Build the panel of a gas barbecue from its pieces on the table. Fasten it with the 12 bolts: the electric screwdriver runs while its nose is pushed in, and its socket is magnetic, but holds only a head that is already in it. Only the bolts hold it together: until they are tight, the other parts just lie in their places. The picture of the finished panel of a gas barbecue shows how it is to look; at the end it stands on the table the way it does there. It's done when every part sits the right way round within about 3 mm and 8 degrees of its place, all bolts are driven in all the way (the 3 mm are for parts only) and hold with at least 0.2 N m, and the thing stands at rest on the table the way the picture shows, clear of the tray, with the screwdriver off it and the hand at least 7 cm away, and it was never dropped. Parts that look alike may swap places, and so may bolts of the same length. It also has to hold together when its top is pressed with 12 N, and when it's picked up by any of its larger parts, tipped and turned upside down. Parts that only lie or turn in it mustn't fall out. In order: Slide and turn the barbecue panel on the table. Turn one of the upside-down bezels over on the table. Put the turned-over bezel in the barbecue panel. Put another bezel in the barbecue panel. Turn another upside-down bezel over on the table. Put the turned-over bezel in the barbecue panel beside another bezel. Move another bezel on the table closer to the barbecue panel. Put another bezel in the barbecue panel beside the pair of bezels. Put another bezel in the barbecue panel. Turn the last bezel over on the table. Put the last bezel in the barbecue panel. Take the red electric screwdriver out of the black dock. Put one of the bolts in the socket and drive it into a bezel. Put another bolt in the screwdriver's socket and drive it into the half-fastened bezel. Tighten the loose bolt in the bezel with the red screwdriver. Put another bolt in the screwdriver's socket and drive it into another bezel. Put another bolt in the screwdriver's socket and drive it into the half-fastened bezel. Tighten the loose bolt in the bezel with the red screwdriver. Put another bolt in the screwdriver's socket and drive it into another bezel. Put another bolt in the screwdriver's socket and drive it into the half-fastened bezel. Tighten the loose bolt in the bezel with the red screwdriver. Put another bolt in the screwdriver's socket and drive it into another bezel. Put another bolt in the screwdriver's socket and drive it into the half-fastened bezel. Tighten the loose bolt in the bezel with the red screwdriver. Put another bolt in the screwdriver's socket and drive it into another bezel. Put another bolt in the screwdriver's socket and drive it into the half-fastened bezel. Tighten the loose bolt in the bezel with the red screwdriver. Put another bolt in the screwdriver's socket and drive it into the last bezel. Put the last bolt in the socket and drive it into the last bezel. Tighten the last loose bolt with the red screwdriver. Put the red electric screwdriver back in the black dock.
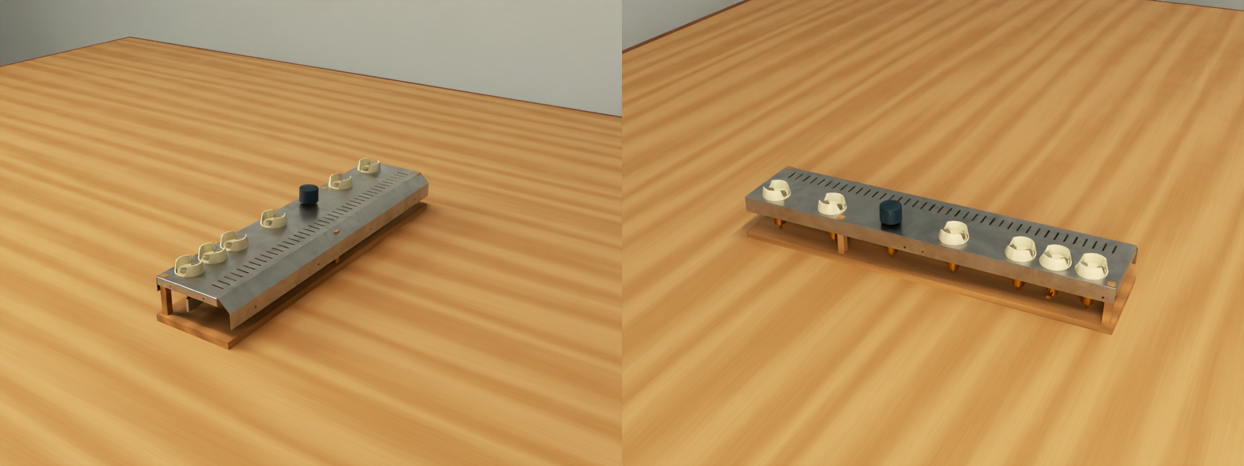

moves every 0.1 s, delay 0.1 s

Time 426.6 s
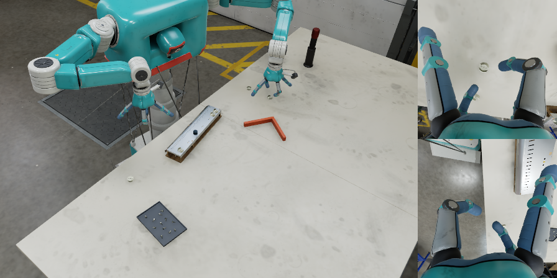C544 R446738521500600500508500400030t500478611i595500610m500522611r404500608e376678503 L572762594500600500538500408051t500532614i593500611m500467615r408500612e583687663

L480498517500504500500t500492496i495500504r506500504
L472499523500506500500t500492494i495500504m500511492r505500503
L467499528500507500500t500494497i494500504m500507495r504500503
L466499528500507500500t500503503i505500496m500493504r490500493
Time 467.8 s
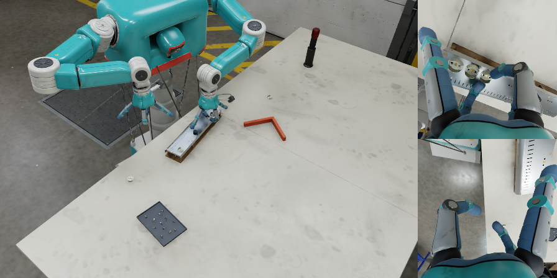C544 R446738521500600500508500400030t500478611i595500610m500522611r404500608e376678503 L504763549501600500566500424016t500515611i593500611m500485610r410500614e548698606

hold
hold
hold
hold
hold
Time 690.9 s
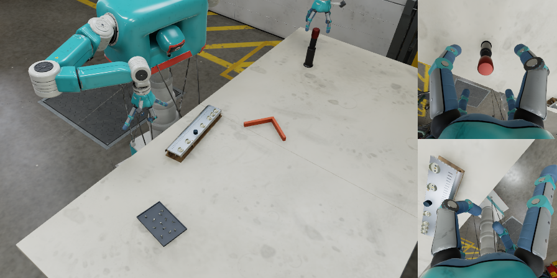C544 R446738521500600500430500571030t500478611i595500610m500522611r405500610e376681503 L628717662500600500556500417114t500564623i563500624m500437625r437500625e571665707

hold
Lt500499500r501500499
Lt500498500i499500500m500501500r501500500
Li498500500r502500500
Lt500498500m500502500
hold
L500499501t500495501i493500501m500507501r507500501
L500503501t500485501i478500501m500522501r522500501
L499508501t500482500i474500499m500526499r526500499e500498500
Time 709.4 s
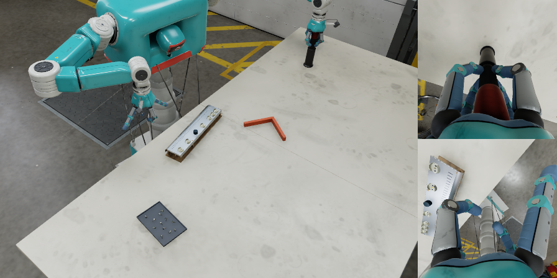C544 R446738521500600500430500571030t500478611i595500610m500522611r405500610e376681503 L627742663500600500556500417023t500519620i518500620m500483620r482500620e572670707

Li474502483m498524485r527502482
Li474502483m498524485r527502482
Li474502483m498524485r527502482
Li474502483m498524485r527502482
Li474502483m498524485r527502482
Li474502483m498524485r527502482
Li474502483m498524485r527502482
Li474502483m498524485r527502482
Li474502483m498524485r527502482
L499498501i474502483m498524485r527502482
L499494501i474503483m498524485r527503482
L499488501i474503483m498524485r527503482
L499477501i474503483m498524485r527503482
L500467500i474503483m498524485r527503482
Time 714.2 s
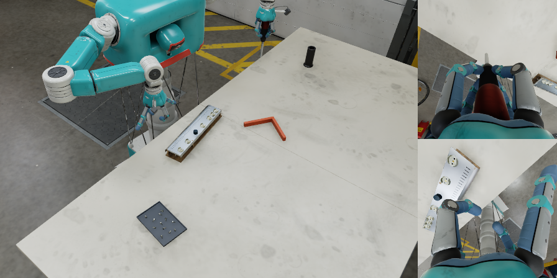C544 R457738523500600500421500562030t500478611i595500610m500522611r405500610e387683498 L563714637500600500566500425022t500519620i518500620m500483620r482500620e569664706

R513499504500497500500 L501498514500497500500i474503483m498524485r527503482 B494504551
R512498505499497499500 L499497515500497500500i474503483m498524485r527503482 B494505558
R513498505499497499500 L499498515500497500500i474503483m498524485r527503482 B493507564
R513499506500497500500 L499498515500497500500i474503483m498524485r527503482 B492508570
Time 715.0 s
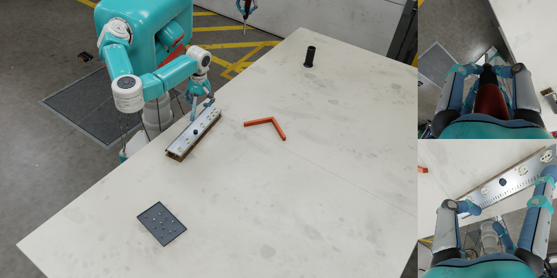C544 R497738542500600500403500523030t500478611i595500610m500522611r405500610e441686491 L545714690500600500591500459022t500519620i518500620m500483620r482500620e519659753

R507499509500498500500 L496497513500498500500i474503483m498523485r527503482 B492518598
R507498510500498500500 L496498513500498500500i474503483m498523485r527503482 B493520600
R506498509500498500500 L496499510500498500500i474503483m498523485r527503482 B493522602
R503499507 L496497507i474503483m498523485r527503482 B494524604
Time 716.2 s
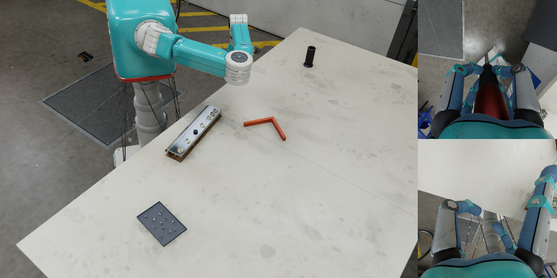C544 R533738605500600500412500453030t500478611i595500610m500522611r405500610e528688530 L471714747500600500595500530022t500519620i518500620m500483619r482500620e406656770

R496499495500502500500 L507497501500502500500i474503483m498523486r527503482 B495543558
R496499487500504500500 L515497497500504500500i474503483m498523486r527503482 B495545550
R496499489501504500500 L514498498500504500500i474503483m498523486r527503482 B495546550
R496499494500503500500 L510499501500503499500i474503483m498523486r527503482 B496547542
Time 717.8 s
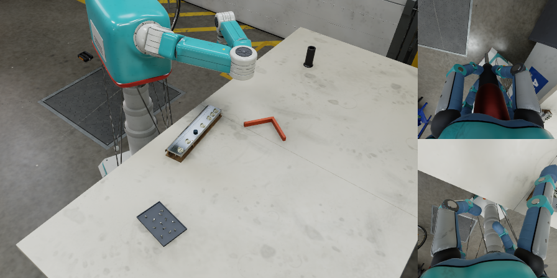C544 R517738604501600500414500449030t500478611i595500610m500522611r405500610e532686535 L449714743500600500594500534022t500519620i518500620m500483619r482500620e379662761

R499498492 L505498495500501500500i474503483m498523486r527503482 B441543497
R499498491500501500500 L505497494i474503483m498523486r527503482 B436541495
R499498491 L504497493500501500500i474503483m498523486r527503482 B431539493
R500499492501501500500 L504498493500501500500i474503483m498523486r527503482 B428537492
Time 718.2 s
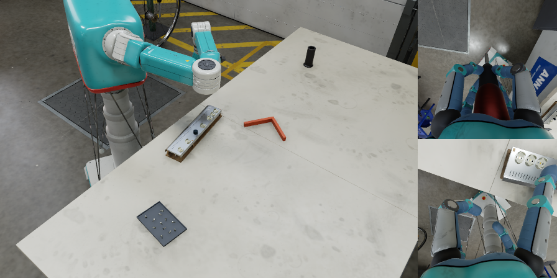C544 R492738583500600500410500457030t500478611i595500610m500522611r405500610e501685514 L437714728500600500597500526022t500519620i518500620m500483619r482500620e371663755

R500499493 L504498493i474503483m498523486r527503482 B426535491
R501499492500501500500 L504498494500501499500i474503483m498523486r527503482 B425533489
R500498492 L503498494i474503483m498523486r527503482 B425530488
R500498494 L502498494i474503483m498523486r527503482 B425528489
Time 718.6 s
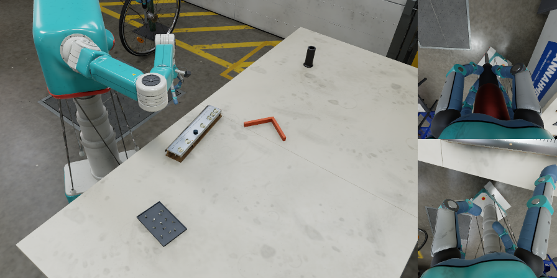C544 R459738561500600500406500467030t500478611i595500610m500522611r405500610e460684491 L420714711500600500599500515022t500519620i518500620m500483619r482500620e359664747

R501498495 L502498495i474503483m498523486r527503482 B426526490
R502498496 L501498495i474503483m498523486r527503482 B429523491
R502499496 L500498496i474503483m498523486r527503482 B433521492
R502499497 L500498497i474503483m498523486r527503482 B437520493
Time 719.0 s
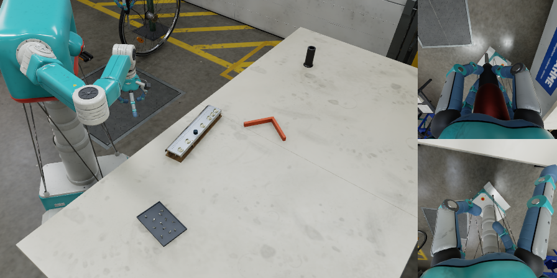C544 R426738543500600500403500476030t500478611i595500610m500522611r405500610e417683474 L401714696500600500600499506022t500519620i518500620m500483619r482500620e344665740

R502499498 L499497497i474503483m498523486r527503482 B442518494
R502499499500499500500 L498498498500499500500i474503483m498523486r527503482 B447516497
R503499500 L498498499i474503483m498523486r527503482 B454514501
R503498501500499500500 L496498501500499501500i474503483m498523486r527503482 B461513504
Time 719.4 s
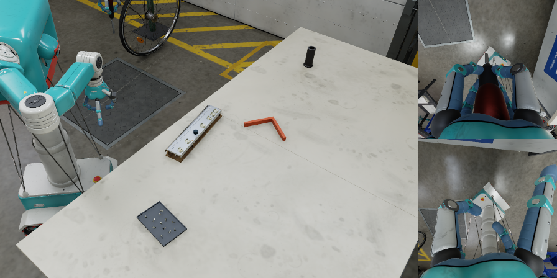C544 R399738532500600500402500482030t500478611i595500610m500522611r405500610e382683463 L384714686501600500600499499022t500519620i518500620m500483619r482500620e331665735

R504499502500498500500 L497498502500498501500i474503483m498523486r527503482 B468512506
R504499502 L496498501i474503483m498523486r527503482 B476511510
R503499503500499500500 L495498502500499500500i474503483m498523486r527503482 B484511514
R503498503500498500500 L495498503500498500500i474503483m498523486r527503482
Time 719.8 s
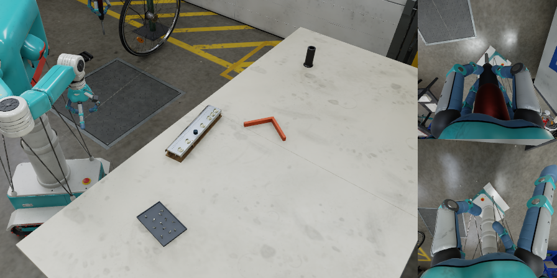C544 R387738529500600500401500484030t500478611i595500610m500522611r405500610e364683460 L374714683500600500600500498022t500519620i518500620m500483619r482500620e322664733

Li474503483m498523486r527503482 B501510512
R499499497500501500500 L505499497500501500500t500480487i474503483m498523486r527503482 B511511495
R493500486500505500500 L516498488500505500500i474503483m498523486r527503482 B521510472
R486500476500508500500 L526498479500508500500i474503483m498523486r527503482 B529509448
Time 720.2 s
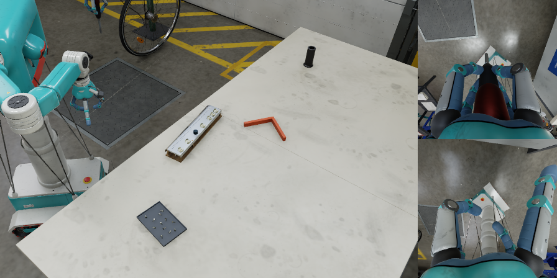C544 R391738532501600500402501480030t500478611i595500610m500522611r405500610e370684463 L372714686500600500600500502022t500519620i518500620m500483619r482500620e316664734

R480499471500509500500e468481478 L530498473500509500500i474503483m498523486r527503482 B537507430
R479499473500508501500 L526498474500508500500i474503483m498523486r527503482 B544504419
R483499478500507501500 L520498477500507500500i474503483m498523486r527503482 B551501409
R485499483500506500500 L514499479500506500500i474503483m498523486r527503482 B558498403
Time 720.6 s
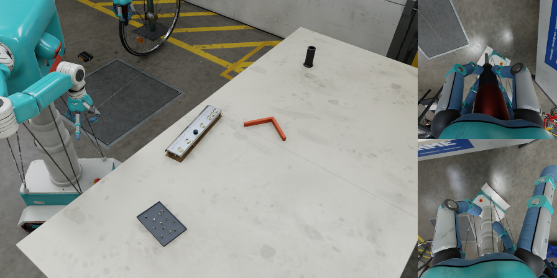C544 R390738512500600500400500505030t500478611i595500610m500522611r405500610e358677451 L411714666500600500597500476022t500519620i518500620m500483619r482500620e363668727

R488499487500504500500 L509497483500504500500i474503483m498523486r527503482 B563495401
R493499491 L504498488i474503483m498523486r527503482 B566492404
R497498494 L500498493i474503483m498523486r527503482 B568489409
R502499496500499500500 L495497499500499499500i474503483m498523486r527503482 B569486420
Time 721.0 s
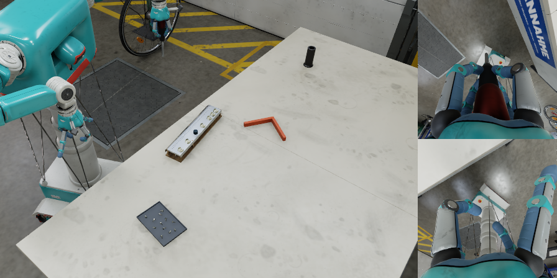C544 R388738490500600500407501537030t500478611i595500610m500522611r405500610e337671443 L457714629500600500585500447022t500519620i518500620m500483619r482500620e428669702

R509499497500497500500 L493498505500497499500i474503483m498523486r527503482 B567485433
R514499500500495500500 L492498513500495500500i474503483m498523486r527503482 B564484449
R516498501500495500500 L492497517500495500500i474503483m498523486r527503482 B560483456
R514498499500495500500 L493497514500495500500i474503483m498523486r527503482 B554481460
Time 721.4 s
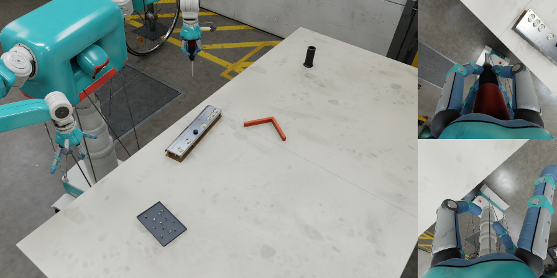C544 R394738471500600500416500555030t500478611i595500610m500522611r405500610e329673440 L489714594500600500572500431022t500519620i518500620m500483619r482500620e482669669

R509499498500496500500 L494497509500496500500i474503483m498523486r527503482 B547480466
R507499498500497500500 L494497509500497500500i474503483m498523486r527503482 B539479475
R509498498500497500500 L495497511500497500500i474503483m498523486r527503482 B530477484
R511497499499496499500 L495497514500496500500i474503483m498523486r527503482 B522476494
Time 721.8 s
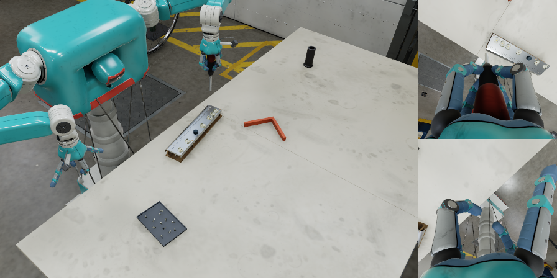C544 R399738457500600500423500563030t500478611i595500610m500522611r405500610e330676436 L507714568500600500564500423022t500519620i518500620m500483619r482500620e514668642

R512497501499496499500 L495497517500496500500i474503483m498523486r527503482 B513475505
R513498501500496500500 L495497518500496500500i474503483m498523486r527503482 B505474515
R513498502500496500500 L496497518499495500500i474503483m498523486r527503482
Li474503483m498523487r527503483
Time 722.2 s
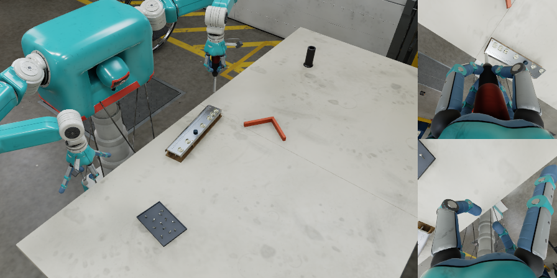C544 R408738453500600500419500559030t500478611i595500610m500522611r405500610e337679431 L509714571500600501568501427022t500519620i518500620m500483619r482500620e519666640

R496499500 L500498497500501500500i474503483m498523486r527503483
R490500498500502500500 L500498490501503500500i474503483m498523486r527503483
R492499499 L500498492t500480488i474503483m498523486r527503482
R496498501 L500497497500501499500i474503483m498523486r527503482
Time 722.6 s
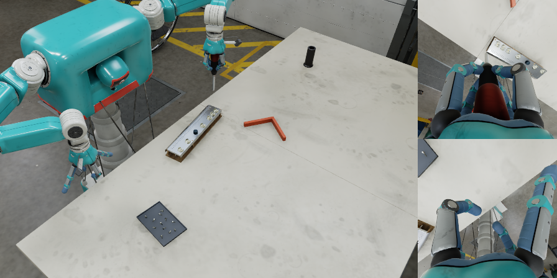C544 R408738453500600500419500559030t500478611i595500610m500522611r405500610e340680430 L509714571500600501569501427022t500519620i518500620m500483620r482500620e517666643

R498498501500501500500 Li474503483m498523486r527503482
Li474503483m498523486r527503482
Li474503483m498523486r527503482
Li474503483m498523486r527503482 B500500500
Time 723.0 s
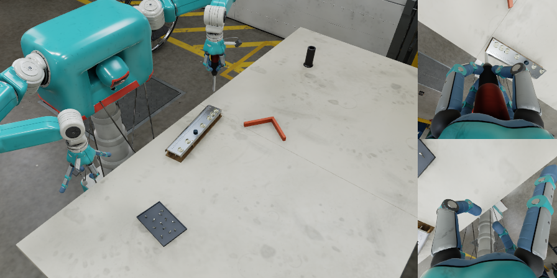C544 R407738453500600500420500560030t500478611i595500610m500522611r405500610e338679431 L509714570500600501568500426022t500519620i518500620m500483620r482500620e518666641

Li474503483m498523486r527503482
Li474503483m498523486r527503482
Li474503483m498523486r527503482
Li474503483m498523486r527503482
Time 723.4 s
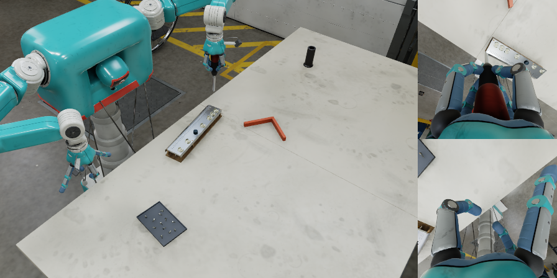C544 R406738453500600500420500560030t500478611i595500610m500522611r405500610e338679431 L509714570500600501568500426022t500519620i518500620m500483620r482500620e518666641

Li474503483m498523486r527503482
Li474503483m498523486r527503482
Li474503483m498523486r527503482
Li474503483m498523486r527503482
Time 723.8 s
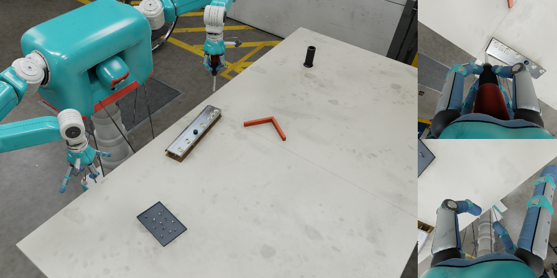C544 R407738453500600500420500560030t500478611i595500610m500522611r405500610e338679431 L509714570500600501568500426022t500519620i518500620m500483620r482500620e518666641

Li474503483m498523486r527503482
Li474503483m498523486r527503482
Li474503483m498523486r527503482
Li474503483m498523486r527503482
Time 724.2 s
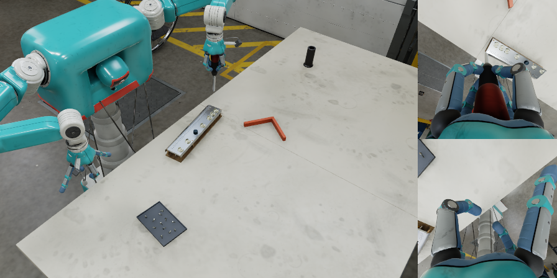C544 R407738453500600500420500560030t500478611i595500610m500522611r405500610e338679431 L509714570500600501568500426022t500519620i518500620m500483620r482500620e518666641

Li474503483m498523486r527503482
Li474503483m498523486r527503482
Li474503483m498523486r527503482
Li474503483m498523486r527503482
Li474503483m498523486r527503482
Li474503483m498523486r527503482
Li474503483m498523486r527503482
Li474503483m498523486r527503482
Li474503483m498523486r527503482 B503500502
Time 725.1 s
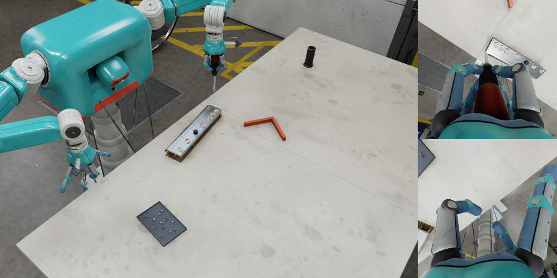C544 R407738453500600500420500560030t500478611i595500610m500522611r405500610e338679431 L509714570500600501568500426022t500519620i518500620m500483620r482500620e518666641

R501498501 L499498502i474503483m498523486r527503482 B514500505
R504499500500499500500 L500498504500499500500i474503483m498523486r527503482 B525500509
R509500498500498500500 L503499504t500481488i474503483m498523486r527503482 B526500513
R507499500500498500500 L501498505500498500500i474503483m498523486r527503482 B518501514
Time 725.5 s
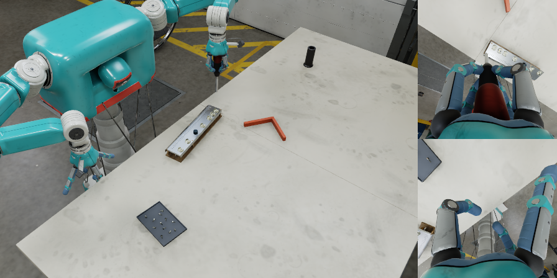C544 R412738450500600500420500560030t500478611i595500610m500522611r405500610e343679427 L513714567501600500568500427022t500519620i518500620m500483620r482500620e522666639

Li474503483m498523486r527503482
R493497504500501500500 L496496501500501500500i474503482m498523485r527504482
R492499501500502500500 L499498495500502500500i474503482m498523485r527504482
R496500499 L502499493i474504483m498523486r527504482
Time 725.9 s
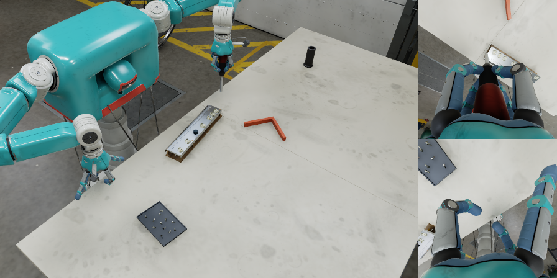C544 R419738447500600500418500557030t500478611i595500610m500522611r405500610e351680422 L516714568500600501571500429022t500519620i518500620m500483620r482500620e523666640

R497498500500501500500 L501498497500501500500i474504483m498523486r527504482
R497497501 L499497500i474504483m498523486r527504482
Li474504482m498523486r527504482
Li474504482m498523486r527504482
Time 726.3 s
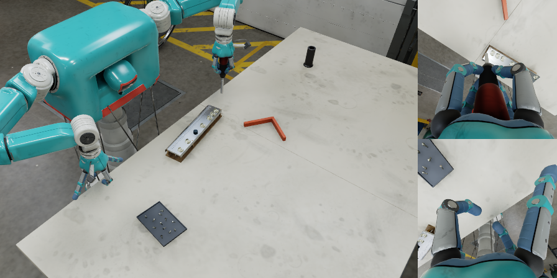C544 R417738447500600500419500558030t500478611i595500610m500522611r405500610e350679422 L517714566500600501569500428022t500519620i518500620m500483620r482500620e524666638

Li474504483m498523486r527504482
Li474504483m498523486r527504482
Li474504482m498523486r527504482 B500500500
Li474504482m498523486r527504482
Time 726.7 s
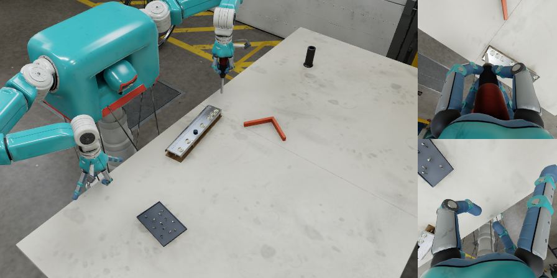C544 R418738447500600500418500558030t500478611i595500610m500522611r405500610e350679422 L517714566500600501570500428022t500519620i518500620m500483620r482500620e524666638

Li474504482m498523486r527504482
Li474504482m498523486r527504482
Li474504482m498523486r527504482
Li474504482m498523486r527504482
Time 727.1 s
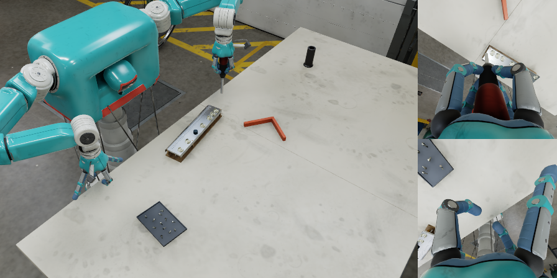C544 R418738447500600500418500558030t500478611i595500610m500522611r405500610e350679422 L517714566500600501570500428022t500519620i518500620m500483620r482500620e524666638

Li474504482m498523486r527504482
Li474504483m498523486r527504482
Li474504483m498523486r527504482
Li474504482m498523486r527504482
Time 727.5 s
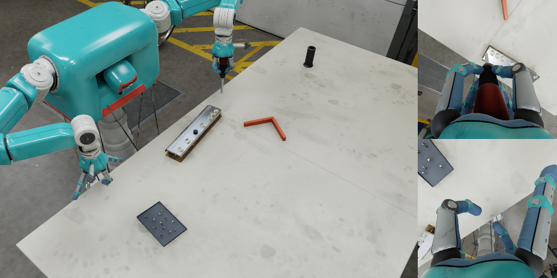C544 R418738447500600500418500558030t500478611i595500610m500522611r405500610e350679422 L517714566500600501570500428022t500519620i518500620m500483620r482500620e524666638

Li474504482m498523486r527504482
Li474504483m498523486r527504482
Li474504483m498523486r527504482
Li474504483m498523486r527504482
